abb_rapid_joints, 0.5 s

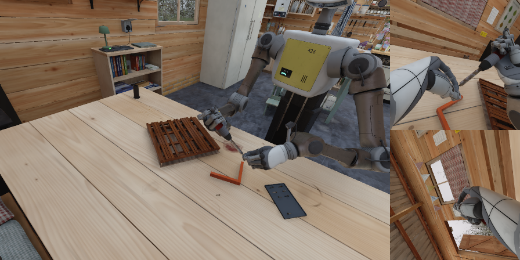R joints 31 -4 -11 73 163 -30 -16, 703 88 327, 5 53 85, 100 2 -7, 0, tips 25 81 121, 25 86 103, 6 46 78, -12 38 72. L joints 10 39 -28 117 16 -38 88, 630 185 145, 33 -76 -56, -94 -33 -10, 0, tips 19 -45 123, 21 -56 123, 7 -49 68, -11 -47 61. Torso joints 730. Base. Camera 1104 475 605, -50 -65 -57, -83 55 9
T_ROB_R: MoveAbsJ [30.7,-4.3,-10.7,72.6,163.4,-30.3,-16.4], vmax, fine, tool0;
T_ROB_R: g_MoveTo 0.0;
T_ROB_R: Set_thumb [24.8,81.4,121.0];
T_ROB_R: Set_index [25.0,85.6,103.3];
T_ROB_R: Set_middle [5.9,45.8,78.2];
T_ROB_R: Set_ring [-11.8,38.0,71.8];
T_ROB_L: MoveAbsJ [9.9,39.3,-27.8,117.4,16.4,-38.4,88.2], vmax, fine, tool0;
T_ROB_L: g_MoveTo 0.0;
T_ROB_L: Set_thumb [18.8,-45.3,122.5];
T_ROB_L: Set_index [20.8,-56.4,123.4];
T_ROB_L: Set_middle [7.4,-48.9,68.1];
T_ROB_L: Set_ring [-10.7,-46.8,60.7];
Set_torso [730.1];
Set_base [0.0,0.0,0.0];

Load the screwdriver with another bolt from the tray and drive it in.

T_ROB_R: MoveAbsJ [30.6,-4.5,-10.7,72.8,163.5,-30.1,-16.4], vmax, fine, tool0;
T_ROB_R: g_MoveTo 0.5;
T_ROB_R: Set_thumb [28.2,96.1,108.9];
T_ROB_R: Set_index [24.9,79.3,102.9];
T_ROB_R: Set_middle [5.9,46.8,75.0];
T_ROB_R: Set_ring [-12.4,40.3,67.8];
T_ROB_L: MoveAbsJ [9.9,36.7,-26.7,118.6,14.2,-44.6,91.4], vmax, fine, tool0;
T_ROB_L: g_MoveTo 0.1;
T_ROB_L: Set_thumb [21.7,-53.0,119.3];
T_ROB_L: Set_index [21.6,-48.5,119.1];
T_ROB_L: Set_middle [7.4,-48.9,67.3];
T_ROB_L: Set_ring [-10.7,-46.9,60.7];
